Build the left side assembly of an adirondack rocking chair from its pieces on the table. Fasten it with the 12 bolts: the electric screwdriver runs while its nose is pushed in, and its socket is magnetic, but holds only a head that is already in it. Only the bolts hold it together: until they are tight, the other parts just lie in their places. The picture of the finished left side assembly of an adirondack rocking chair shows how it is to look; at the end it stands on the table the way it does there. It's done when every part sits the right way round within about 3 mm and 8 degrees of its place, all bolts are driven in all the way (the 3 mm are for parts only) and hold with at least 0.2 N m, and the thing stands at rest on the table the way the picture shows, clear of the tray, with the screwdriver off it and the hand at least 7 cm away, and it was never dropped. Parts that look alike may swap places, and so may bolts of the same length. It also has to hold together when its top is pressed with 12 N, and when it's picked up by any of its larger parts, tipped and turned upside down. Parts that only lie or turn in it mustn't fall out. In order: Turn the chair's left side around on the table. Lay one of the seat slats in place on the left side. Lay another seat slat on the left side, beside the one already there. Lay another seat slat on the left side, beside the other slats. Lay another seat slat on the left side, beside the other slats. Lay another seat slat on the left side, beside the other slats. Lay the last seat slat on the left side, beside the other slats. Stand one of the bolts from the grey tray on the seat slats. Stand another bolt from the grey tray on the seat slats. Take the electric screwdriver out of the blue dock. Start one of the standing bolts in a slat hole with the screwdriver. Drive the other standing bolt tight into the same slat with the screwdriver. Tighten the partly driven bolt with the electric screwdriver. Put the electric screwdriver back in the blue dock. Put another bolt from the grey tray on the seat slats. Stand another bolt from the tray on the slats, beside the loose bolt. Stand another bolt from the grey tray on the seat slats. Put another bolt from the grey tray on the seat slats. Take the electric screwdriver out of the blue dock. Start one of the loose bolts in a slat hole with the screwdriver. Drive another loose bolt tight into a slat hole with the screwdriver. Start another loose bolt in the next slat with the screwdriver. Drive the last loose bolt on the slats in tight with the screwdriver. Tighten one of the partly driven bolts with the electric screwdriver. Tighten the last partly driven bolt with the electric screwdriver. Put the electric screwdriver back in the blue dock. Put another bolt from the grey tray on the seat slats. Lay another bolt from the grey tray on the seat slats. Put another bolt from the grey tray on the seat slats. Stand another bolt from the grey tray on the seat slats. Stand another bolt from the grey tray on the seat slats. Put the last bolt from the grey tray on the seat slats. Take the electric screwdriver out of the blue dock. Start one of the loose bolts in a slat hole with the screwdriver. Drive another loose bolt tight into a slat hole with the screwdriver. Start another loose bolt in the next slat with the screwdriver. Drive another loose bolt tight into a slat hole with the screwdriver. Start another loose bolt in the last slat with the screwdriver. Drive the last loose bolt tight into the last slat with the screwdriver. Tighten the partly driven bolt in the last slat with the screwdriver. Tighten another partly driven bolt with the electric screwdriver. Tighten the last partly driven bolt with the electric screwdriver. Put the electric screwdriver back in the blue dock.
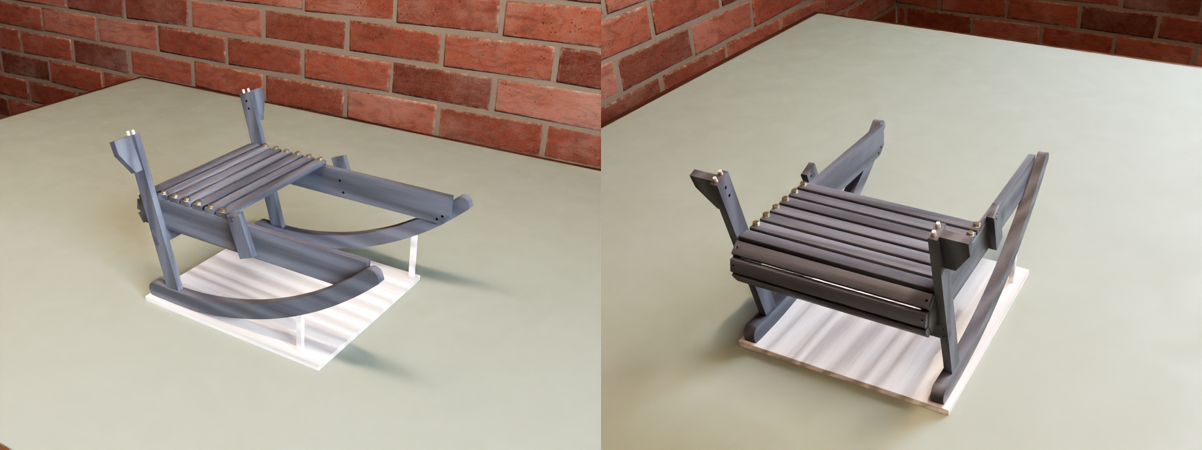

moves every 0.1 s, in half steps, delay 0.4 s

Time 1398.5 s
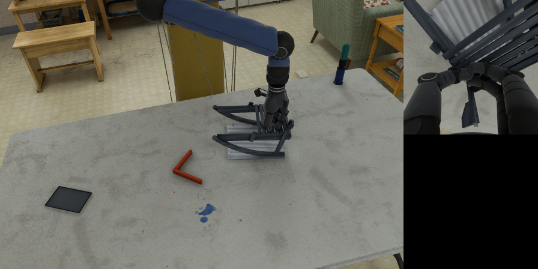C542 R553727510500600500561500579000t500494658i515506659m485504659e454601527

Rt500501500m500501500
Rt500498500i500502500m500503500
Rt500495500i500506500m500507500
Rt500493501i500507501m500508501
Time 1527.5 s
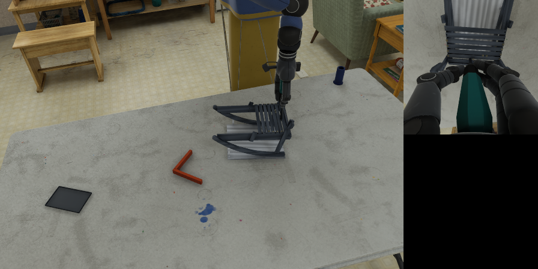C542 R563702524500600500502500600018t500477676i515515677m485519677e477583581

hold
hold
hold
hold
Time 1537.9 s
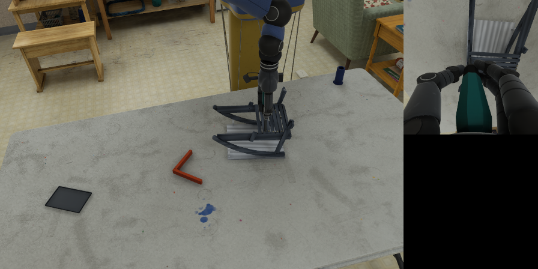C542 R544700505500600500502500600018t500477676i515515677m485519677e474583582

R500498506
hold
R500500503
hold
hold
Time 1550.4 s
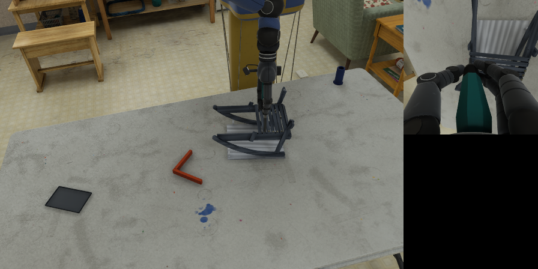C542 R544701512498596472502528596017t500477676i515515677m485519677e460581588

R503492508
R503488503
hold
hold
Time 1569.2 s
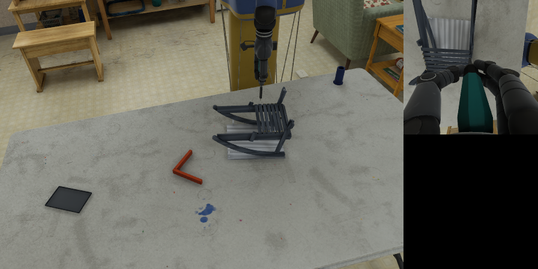C542 R545693549500600502502498600017t500477676i515515677m485519677e452577593

R502508504e501506499
R502504504
hold
R501498501
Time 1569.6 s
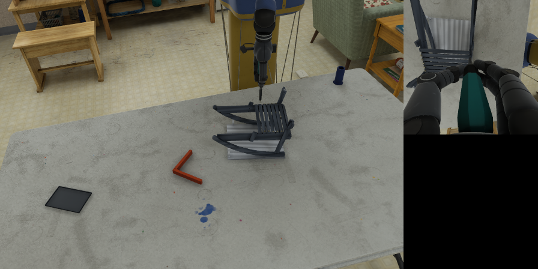C542 R545696549499600502502498600017t500477676i515515677m485519677e453578593

hold
hold
hold
hold
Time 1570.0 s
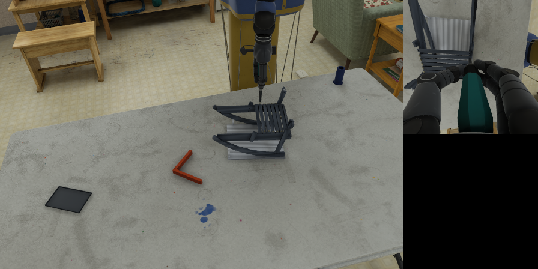C542 R545698550500600502502498600017t500477676i515515677m485519677e453579593

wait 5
R502496504
R502498504
hold
hold
hold
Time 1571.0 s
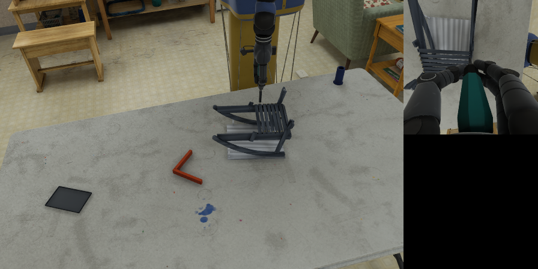C542 R545698549500600502502498600017t500477676i515515677m485519677e453579593

hold
hold
hold
hold
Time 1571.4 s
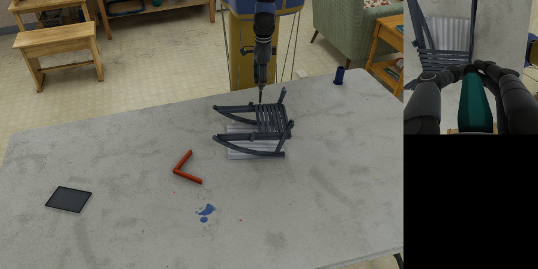C542 R545699550500600502502498600017t500477676i515515677m485519677e453579593

hold
hold
hold
hold
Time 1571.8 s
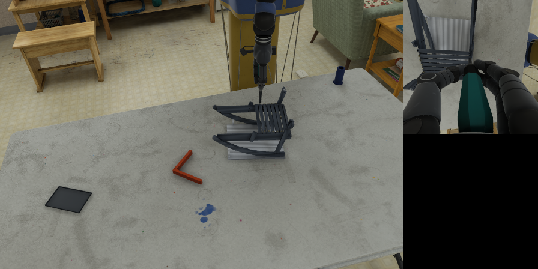C542 R545699550500600502502498600017t500477676i515515677m485519677e453579593

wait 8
R503496503
hold
R504496501
R506494503
hold
R503498503
R501500501
R501500501
R502498504
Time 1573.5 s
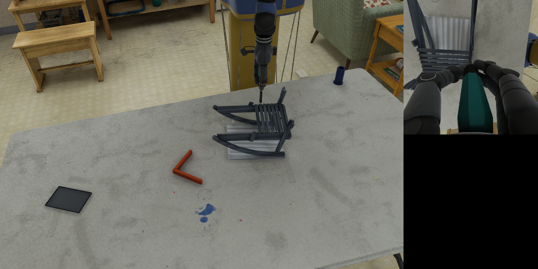C542 R545699549500600502502498600017t500477676i515515677m485519677e453579592

hold
hold
R503496503
R500498503
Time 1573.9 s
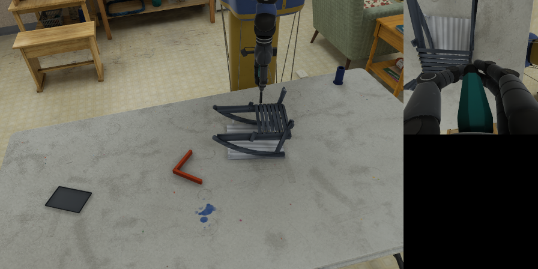C542 R545700549500600502502498600017t500477676i515515677m485519677e453579592

hold
R500496500
hold
hold
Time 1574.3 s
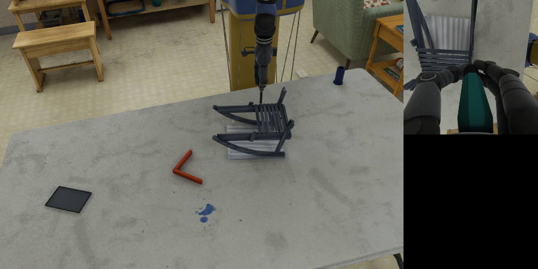C542 R545700550500600502502498600017t500477676i515515677m485519677e453580592

R506496503
hold
R504494504
hold
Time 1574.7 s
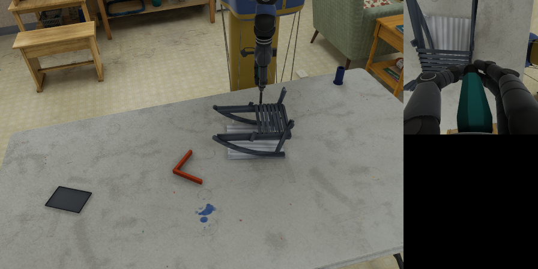C542 R545700549500600502502498600017t500477676i515515677m485519677e453580592

R500496506
hold
hold
R501496501
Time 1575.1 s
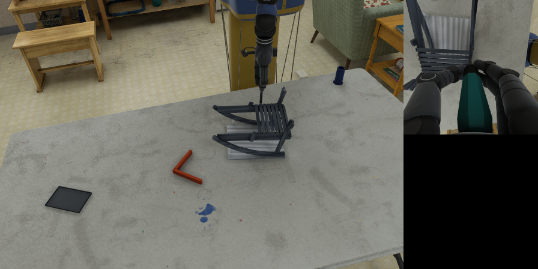C542 R546700549499600502502498600017t500477676i515515677m485519677e454580592

hold
hold
hold
hold
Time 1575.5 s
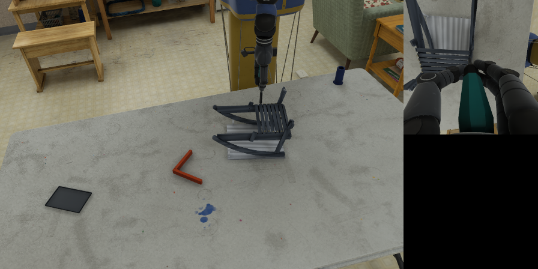C542 R545700550500600502502498600017t500477676i515515677m485519677e453580592

hold
hold
hold
hold
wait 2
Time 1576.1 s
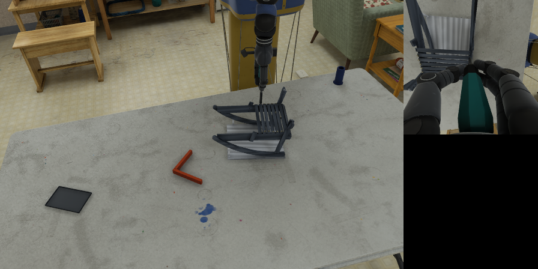C542 R545700550500600502502498600017t500477676i515515677m485519677e453580592

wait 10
R500498503
R501500501
R503502503
R502504504
hold
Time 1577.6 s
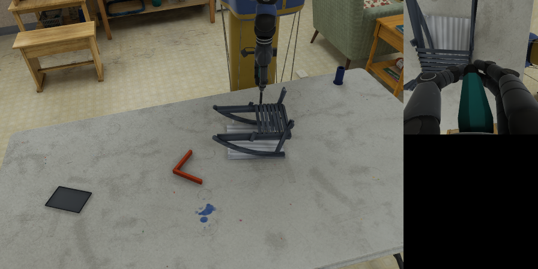C542 R545700550500600502502498600017t500477676i515515677m485519677e453580592

R500502503
hold
hold
hold
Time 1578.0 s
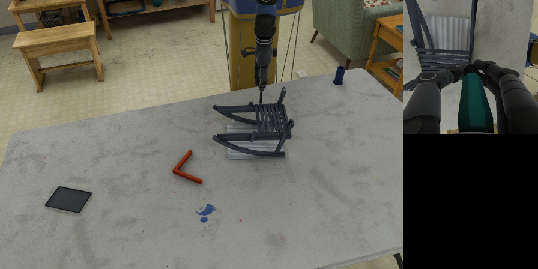C542 R545701550500600502502498600017t500477676i515515677m485519677e453580592

Rm500483493
hold
R500504503
hold
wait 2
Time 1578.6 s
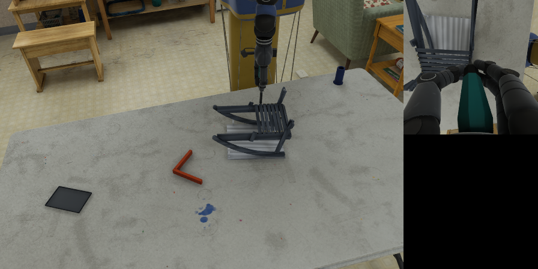C542 R545701549500600502502498600017t500477676i515515677m485519677e453580592

R502504504
hold
hold
hold
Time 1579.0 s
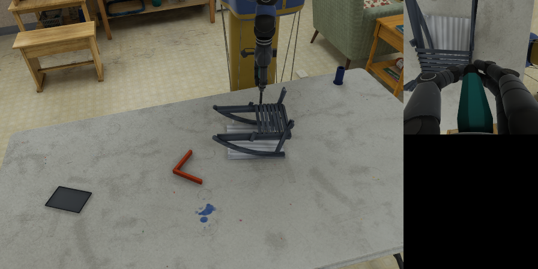C542 R545701549500600502502498600017t500477676i515515677m485519677e453581592

hold
hold
hold
hold
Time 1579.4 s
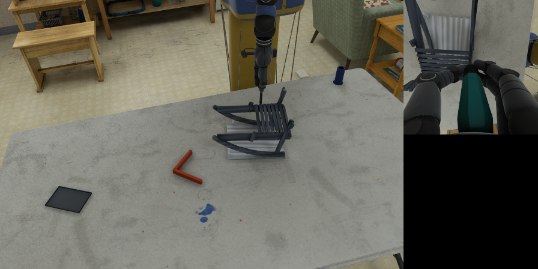C542 R545701549500600502502498600017t500477676i515515677m485519677e453581592

R503504503
hold
R500504503
hold
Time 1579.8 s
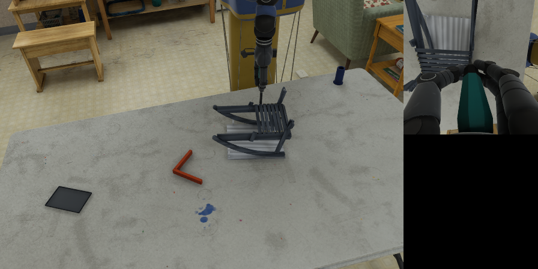C542 R545701549500600502502498600017t500477676i515515677m485519677e453581592

R500504503
hold
hold
hold
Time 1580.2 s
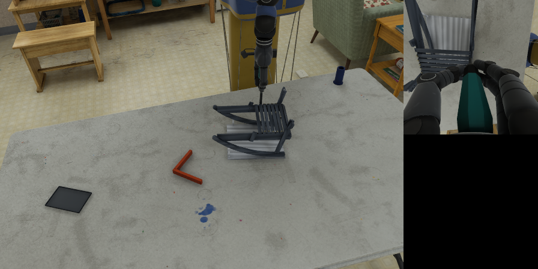C542 R545701549500600502502498600017t500477676i515515677m485519677e454581591

hold
hold
R502504504
hold
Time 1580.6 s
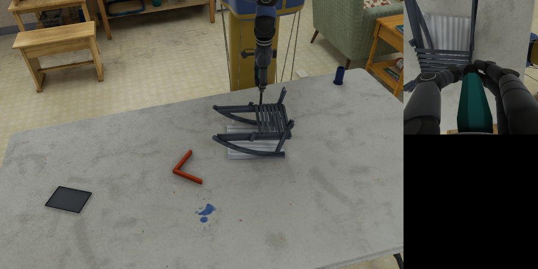C542 R545702549500600502502498600017t500477676i515515677m485519677e453581591

hold
hold
R502504504
hold
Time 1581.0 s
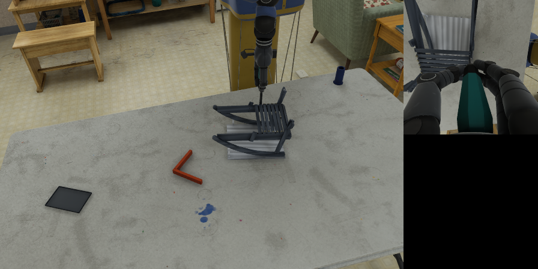C542 R545702549500600502502498600017t500477676i515515677m485519677e453581591

hold
Rm500484494
hold
hold
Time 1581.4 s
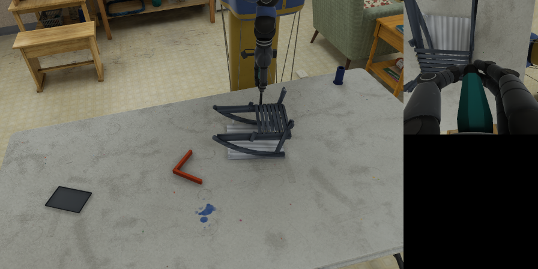C542 R545702549500600502502498600017t500477676i515515677m485519677e453581591

hold
hold
hold
hold
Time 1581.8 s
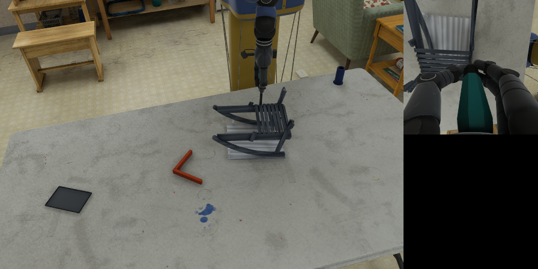C542 R545702549500600502502498600017t500477676i515515677m485519677e453581591

Ri500485494
hold
hold
hold
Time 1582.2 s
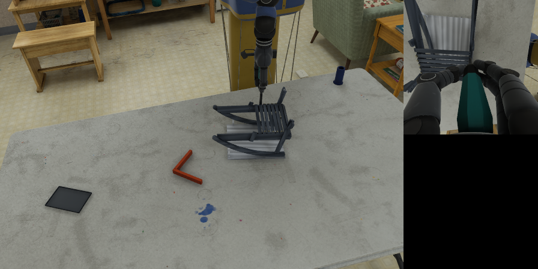C542 R545702549500600502501498600017t500477676i515515677m485519677e453581591

hold
hold
hold
hold
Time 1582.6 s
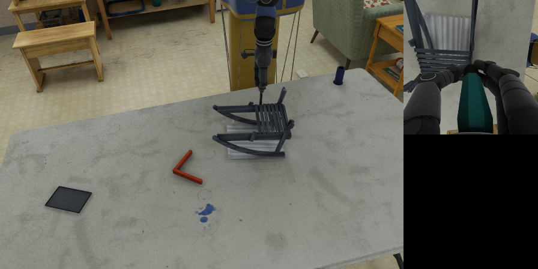C542 R545702549500600502502498600018t500477676i515515677m485519677e453581591

hold
hold
hold
hold
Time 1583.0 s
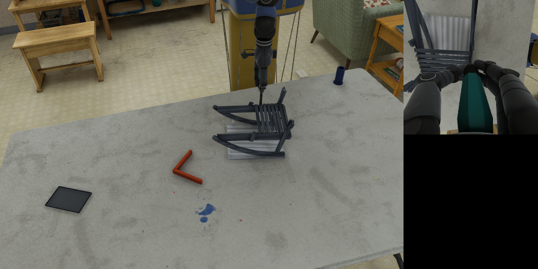C542 R545702549500600502502498600018t500477676i515515677m485519677e453581591

hold
hold
hold
R502500504
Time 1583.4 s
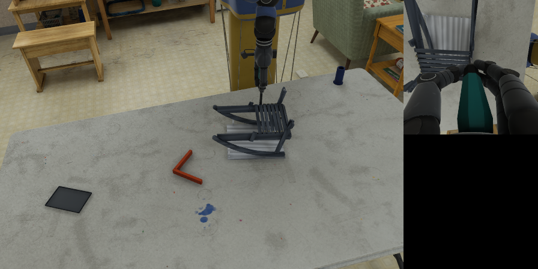C542 R545702549500600502502498600018t500477676i515515677m485519677e453581591

R502498504
R503498491513500501500
R504500476530500501500e545506476
R505504466538500500500e571496471
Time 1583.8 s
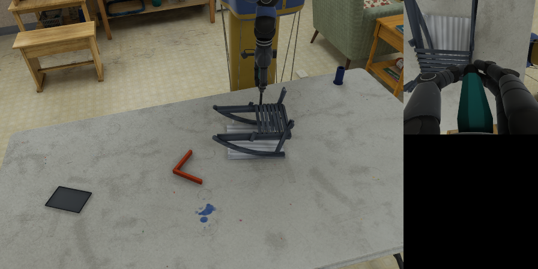C542 R545702549500600502502498600018t500477676i515515677m485519677e453581591

R502508463540500499500e590490469
R500510465540502499500m500483493e607490466
R499512463538502500500e626498463
R499514469535500500500
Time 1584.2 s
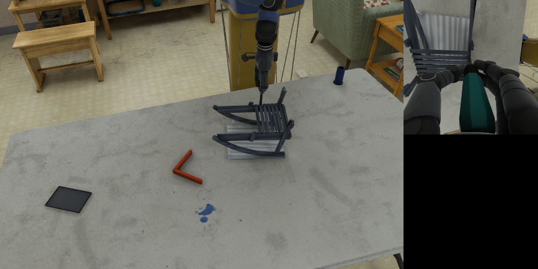C542 R545702546500599515502485599018t500477676i515515677m485519677e458581589

R499516475531500502500
R501514479527500501500
R503506489516498501500e600522482
R503498500e552502494
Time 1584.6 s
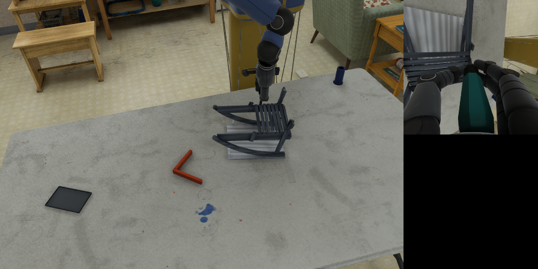C542 R545704539501590544502456590017t500477676i515515677m485519677e480578582

R500494508m500484494e524494501
R499494507
R500494506e518500498
hold
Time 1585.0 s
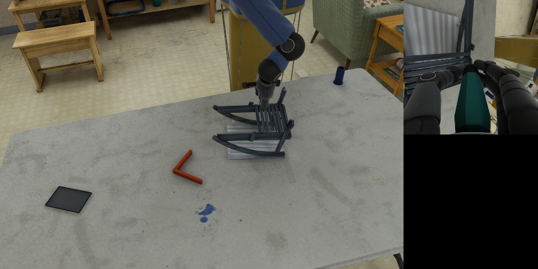C542 R545706534501581558501442581018t500477676i515515677m485518677e502583577

R503496503
hold
hold
hold
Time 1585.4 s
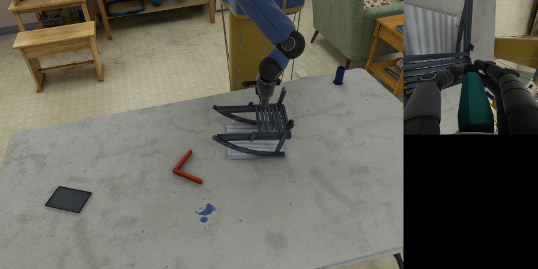C542 R545705535500582558501442582018t500477676i515515677m485518677e504581577

hold
hold
hold
hold
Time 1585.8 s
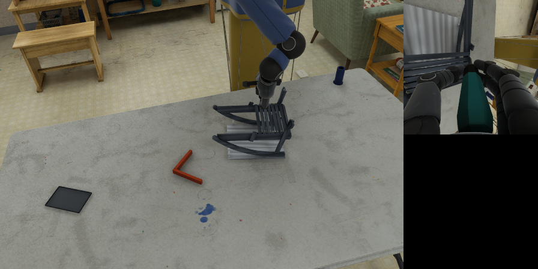C542 R545706535500582558501442582018t500477676i515515677m485518677e504581577

hold
hold
hold
hold
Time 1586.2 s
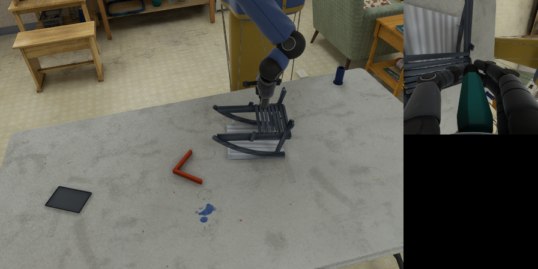C542 R545706535500582558501442582018t500477676i515515677m485519677e504581577

Ri500484493
hold
hold
hold
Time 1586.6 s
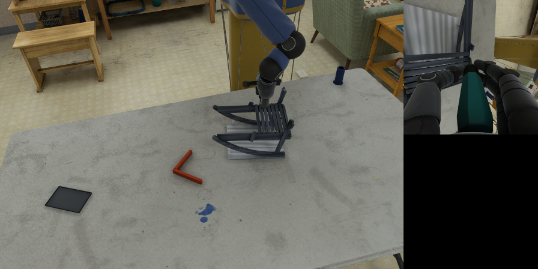C542 R545706535500582558501442582018t500477676i515515677m485519677e504581577

hold
hold
hold
hold
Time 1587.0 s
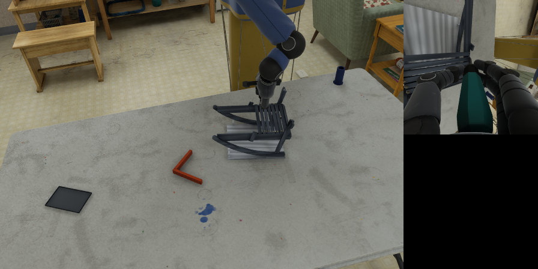C542 R545706535500582558501442582018t500477676i515515677m485518677e504581577

hold
hold
hold
hold
